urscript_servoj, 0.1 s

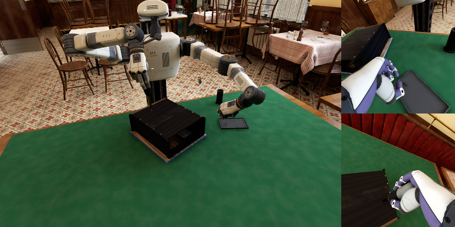R joints 123 45 -97 107 86 -85 82, 544 -164 1061, -3 16 -99, 95 -29 -8, 25, tips 15 24 124, 24 62 126, 6 66 125, -11 44 56, -22 41 51. L joints 83 21 -86 33 115 -114 -101, 590 239 822, -25 17 -95, 56 83 0, 4, tips 17 -33 106, 18 -61 108, 7 -43 74, -9 -40 66, -21 -39 60. Torso joints 563. Base. Camera 1362 -283 1441, -81 22 -55, 29 96 -4
servoj([2.1515, 0.7824, -1.6974, 1.8648, 1.5072, -1.4859, 1.4258]) # right
rq_move(189) # right
set_thumb([0.015, 0.024, 0.124]) # right
set_index([0.024, 0.062, 0.126]) # right
set_middle([0.006, 0.066, 0.125]) # right
set_ring([-0.011, 0.044, 0.056]) # right
set_little([-0.022, 0.041, 0.051]) # right
servoj([1.4552, 0.3679, -1.4924, 0.5703, 2.0095, -1.9822, -1.7636]) # left
rq_move(244) # left
set_thumb([0.017, -0.033, 0.106]) # left
set_index([0.018, -0.061, 0.108]) # left
set_middle([0.007, -0.043, 0.074]) # left
set_ring([-0.009, -0.040, 0.066]) # left
set_little([-0.021, -0.039, 0.060]) # left
set_torso([0.563])
set_base([0.000, 0.000, 0.0000])

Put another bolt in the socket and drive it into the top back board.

servoj([2.1927, 0.8464, -1.7234, 1.8924, 1.5091, -1.4952, 1.3421]) # right
rq_move(230) # right
set_thumb([0.016, 0.048, 0.117]) # right
set_index([0.023, 0.054, 0.123]) # right
set_middle([0.006, 0.051, 0.119]) # right
set_ring([-0.011, 0.044, 0.055]) # right
set_little([-0.021, 0.041, 0.051]) # right
servoj([1.4652, 0.3657, -1.5176, 0.6103, 1.9936, -2.0040, -1.8998]) # left
rq_move(243) # left
set_thumb([0.018, -0.032, 0.107]) # left
set_middle([0.006, -0.044, 0.073]) # left
set_ring([-0.010, -0.040, 0.066]) # left
set_little([-0.021, -0.040, 0.059]) # left
set_torso([0.557])
